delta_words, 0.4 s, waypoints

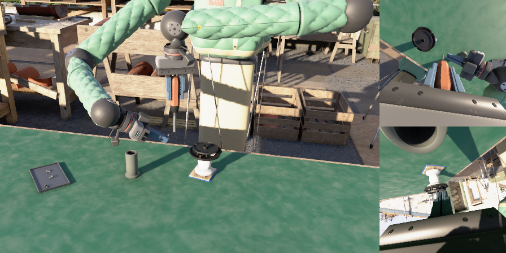R -68 539 1059, 84 50 22, -25 -1 97, 2. L -34 389 1059, 0 100 0, -96 0 -26, 29. Base. Camera 668, 1 42 91, 100 -3 0

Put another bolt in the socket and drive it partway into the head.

R right 6 down 1 away 1 tipright 2 close 1 L left 1 up 1 tipaway 0 close 29 B500500500
